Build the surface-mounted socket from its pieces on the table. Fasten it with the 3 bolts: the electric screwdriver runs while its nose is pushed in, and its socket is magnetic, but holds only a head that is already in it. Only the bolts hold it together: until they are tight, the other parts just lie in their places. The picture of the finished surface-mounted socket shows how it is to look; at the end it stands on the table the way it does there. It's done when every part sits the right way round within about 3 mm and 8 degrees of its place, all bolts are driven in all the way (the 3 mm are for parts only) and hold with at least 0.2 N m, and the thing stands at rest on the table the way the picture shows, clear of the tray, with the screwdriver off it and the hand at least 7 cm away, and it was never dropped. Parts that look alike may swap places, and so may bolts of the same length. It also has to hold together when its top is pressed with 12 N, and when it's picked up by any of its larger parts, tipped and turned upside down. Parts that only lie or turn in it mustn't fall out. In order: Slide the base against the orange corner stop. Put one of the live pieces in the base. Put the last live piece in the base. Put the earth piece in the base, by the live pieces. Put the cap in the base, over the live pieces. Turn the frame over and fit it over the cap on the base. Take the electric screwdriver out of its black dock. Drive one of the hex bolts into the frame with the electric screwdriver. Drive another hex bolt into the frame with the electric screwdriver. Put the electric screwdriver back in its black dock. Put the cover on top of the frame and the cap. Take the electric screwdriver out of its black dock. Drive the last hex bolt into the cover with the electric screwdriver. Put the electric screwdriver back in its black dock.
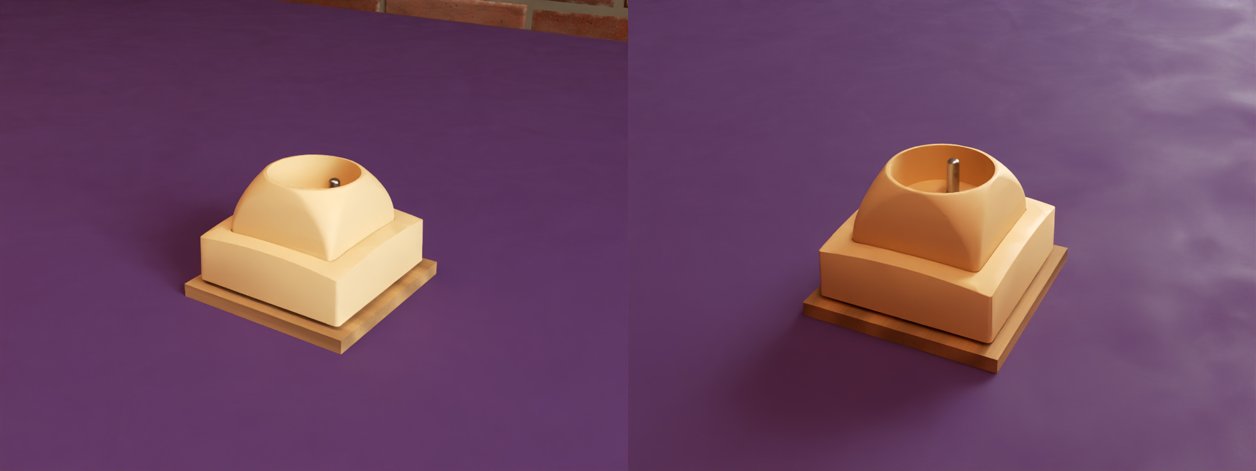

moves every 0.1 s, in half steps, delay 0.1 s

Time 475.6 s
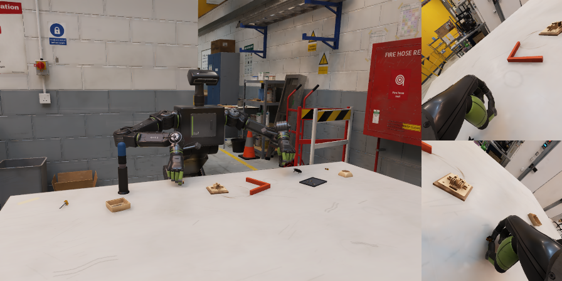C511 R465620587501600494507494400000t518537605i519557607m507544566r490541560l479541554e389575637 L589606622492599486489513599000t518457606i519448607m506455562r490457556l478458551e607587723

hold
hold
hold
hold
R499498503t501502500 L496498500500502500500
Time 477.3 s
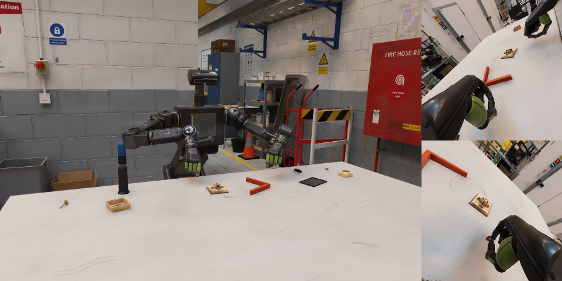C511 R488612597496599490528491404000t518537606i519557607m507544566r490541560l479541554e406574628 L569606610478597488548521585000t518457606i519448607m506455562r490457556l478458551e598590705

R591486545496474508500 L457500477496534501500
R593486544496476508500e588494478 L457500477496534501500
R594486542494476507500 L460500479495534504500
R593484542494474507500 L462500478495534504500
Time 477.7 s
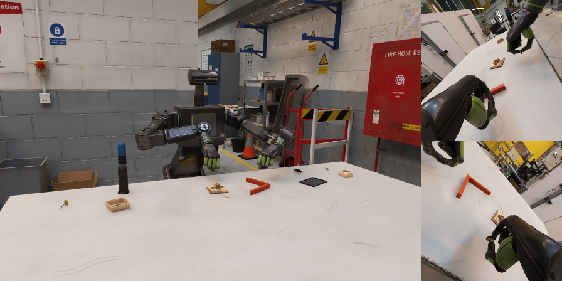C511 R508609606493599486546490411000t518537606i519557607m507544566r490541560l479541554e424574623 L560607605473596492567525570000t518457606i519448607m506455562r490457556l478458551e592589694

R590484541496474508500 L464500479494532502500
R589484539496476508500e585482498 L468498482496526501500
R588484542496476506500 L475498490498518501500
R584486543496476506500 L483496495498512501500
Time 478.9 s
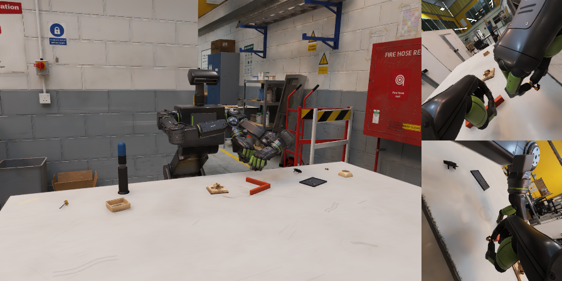C511 R544604622489597477574492433000t518537606i519557607m507544566r490541560l479541554e458567626 L552607600470595495580528552000t518457606i519448607m506455562r490457556l478458551e584586685

B501500498
B507501490
B516501475
B526502460
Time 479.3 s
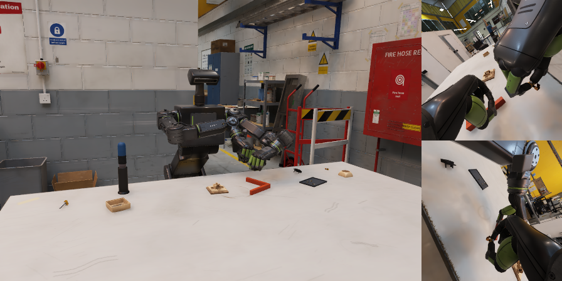C511 R541603618488596476571492431000t518537606i519557607m507544566r490541560l479541554e456567624 L549606596470595496582528549000t518457606i519448607m506455562r490457556l478458551e584586678

B534502447
B540502438
B544502431
B546502429
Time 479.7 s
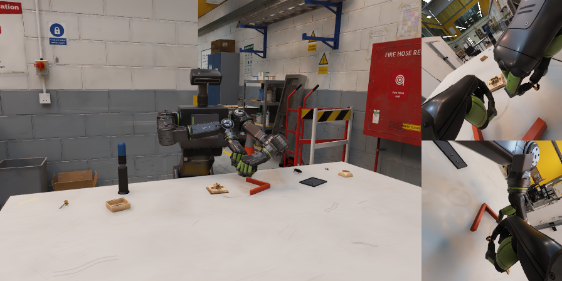C511 R527604593484597480558492419000t518537606i519557607m507544566r490541560l479541554e444567615 L531607570469595502590528534000t518457606i519448607m506455562r490457556l478458551e579585645

B545502430
B541502436
B535502445
B528501457
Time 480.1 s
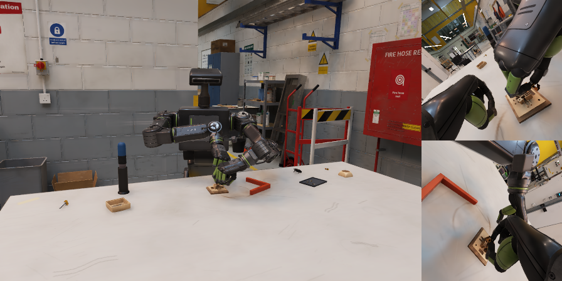C511 R506604570480597483541493409000t518537606i519557607m507544566r490541560l479540554e429567607 L505607546470595508595528516000t518457606i519448607m506455562r490457556l478458551e568586611

B519501471
B509501486
hold
hold
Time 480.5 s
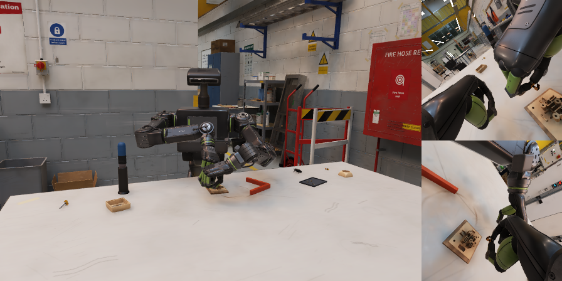C511 R499604564480597484536492407000t518537606i519557607m507544566r490541560l479540554e424567606 L497607541471595509595528511000t518457606i519448607m506455562r490457556l478458551e563586602

Ri500498500
hold
Rt500503499
hold
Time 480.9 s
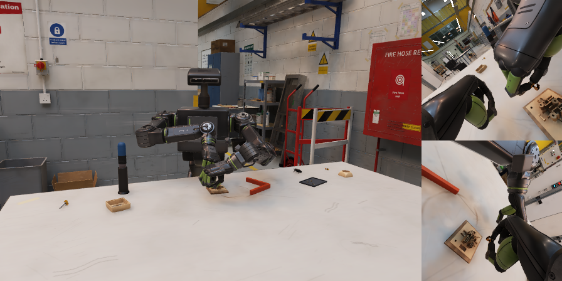C511 R500604564480597484536492407000t518538606i518557608m507544566r490541560l479540554e425567606 L497607541471595509595528511000t518457606i519448607m506455562r490457556l478458551e563586602

hold
Ri501497499
hold
hold
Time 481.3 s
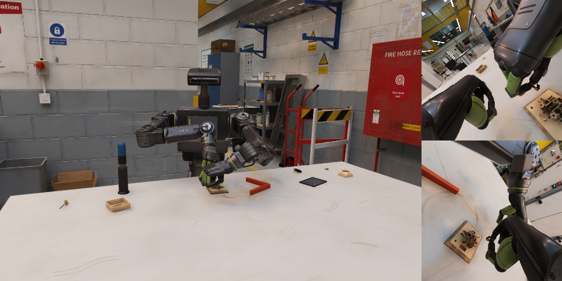C511 R500604564480597484536492407000t517538606i519557608m507544566r490541560l479540554e425567606 L497607541471595509595528511000t518457606i519448607m506455562r490457556l478458551e563586602

hold
hold
Ri500497498
hold
hold
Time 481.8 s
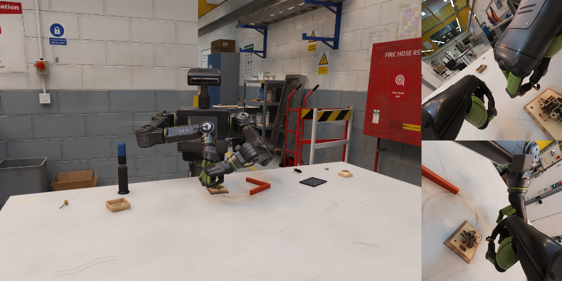C511 R500604564480597484536492407000t517538606i519557608m507544566r490541560l479540554e425567606 L497607541471595509595528511000t518457606i519448607m506455562r490457556l478458551e563586602

hold
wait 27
Rt501503499
hold
hold
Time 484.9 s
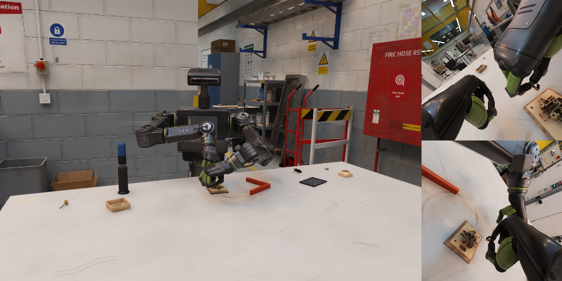C511 R500604564480597484536492407000t518538606i519557608m507544566r490541560l479540554e425567606 L497607541471595509595528511000t518457606i519448607m506455562r490457556l478458551e563586602

hold
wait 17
R499500503
R502510506500504500500
R507520508500508500500
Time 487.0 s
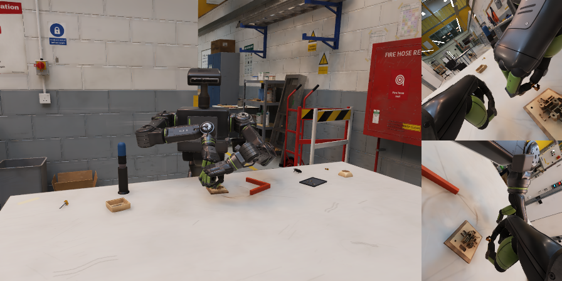C511 R500604564480597484536492407000t518538606i519557608m507544566r490541560l479541554e425568606 L497607541471595509595528511000t518457606i519448607m506455562r490457556l478458551e563586602

R509524507500510500500
R507520506500510500500
R501510504
hold
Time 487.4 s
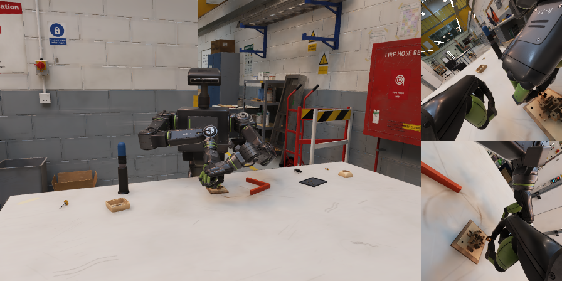C511 R501609565478597486529493405000t518538606i519557608m507544566r490541560l479541554e428571606 L498607541471595509595528511000t518457606i519448607m506455562r490457556l478458551e563586602

hold
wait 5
Rt500503498
hold
hold
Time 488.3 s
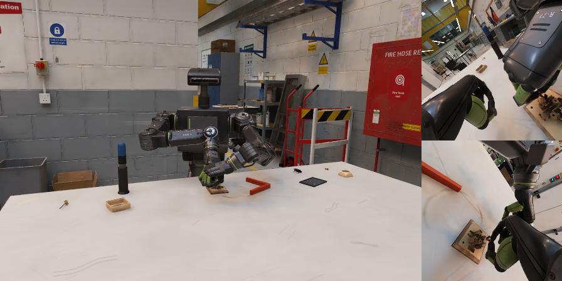C511 R501609565478597486529493405000t518538606i519557608m507544566r490541560l479541554e428571606 L497607541471595509595528511000t518457606i519448607m506455562r490457556l478458551e563586602

hold
hold
hold
R499498503
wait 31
R499498503499500498500
R497502503500500496500
R496506501502502495500
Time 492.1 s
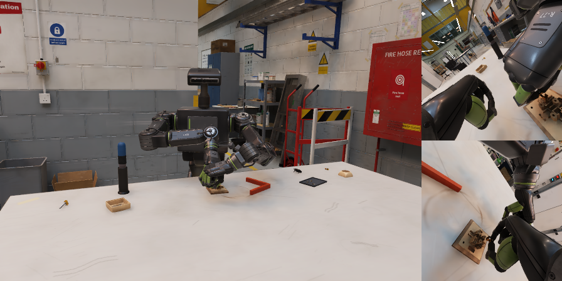C511 R501609566479597486529492405000t518538606i519557608m507544566r490541560l479540554e428571606 L497607541471595509595528511000t518457606i519448607m506455562r490457556l478458551e563586602

R497508503
R497506503501500497500
R499506503
R498504501
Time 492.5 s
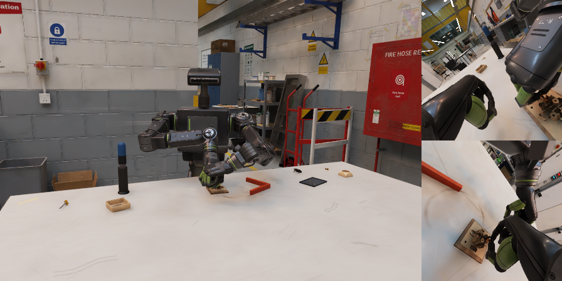C511 R501611566481597487528493404000t518538606i519557608m507544566r490541560l479541554e427573606 L497607541471595509595528511000t518457606i519448607m506455562r490457556l478458551e563586602

R499502503
R498502501
R498502501
hold
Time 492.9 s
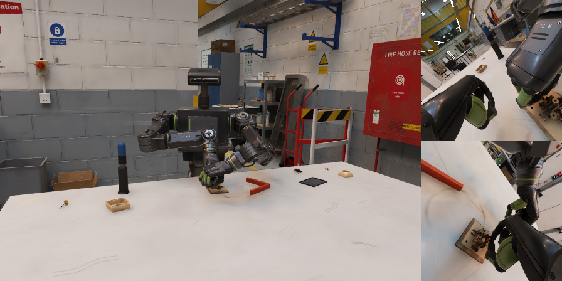C511 R501612566481597487529493404000t518538606i519557608m507544566r490541560l479541554e427573606 L497607541471595509595528511000t518457606i519448607m506455562r490457556l478458551e563586602

R501500502
R501500504
R501500504499500498500
R499498503500500496500
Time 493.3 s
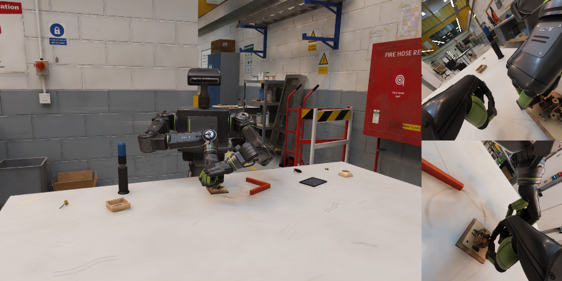C511 R502613566482597487529493404000t518538606i519557608m507544566r490541560l479540554e427574607 L497607541471595509595528511000t518457606i519448607m506455562r490457556l478458551e563586602

R498498501502500493500
R498500501503500490500
R498500501503500490500
R499500503503500490500t501503499
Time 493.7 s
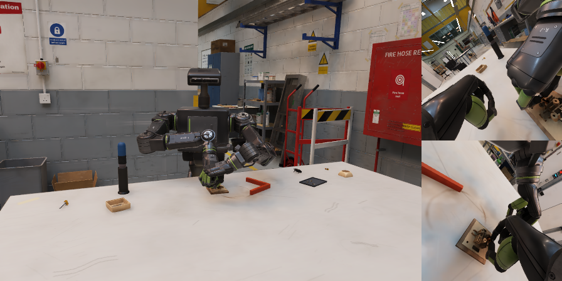C511 R502613566487599489528493404000t517538606i519557608m507544566r490541560l479541554e425575607 L497607541471595509595528511000t518457606i519448607m506455562r490457556l478458551e563586602

R497502503503500486500
R496502501503500486500
R496500501503500490500
hold
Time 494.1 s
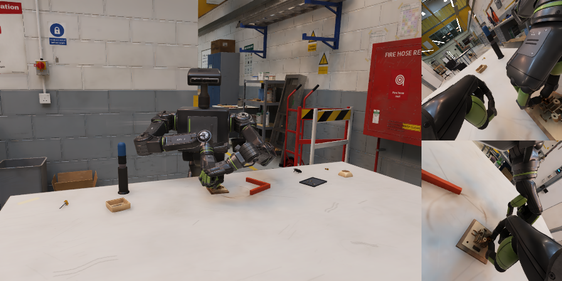C511 R502614566496600491527493404000t518538606i519557608m507544566r490541560l479540554e421578608 L497607541471595509595528511000t518457606i519448607m506455562r490457556l478458551e563586602

hold
hold
hold
hold
R498500501t500503499
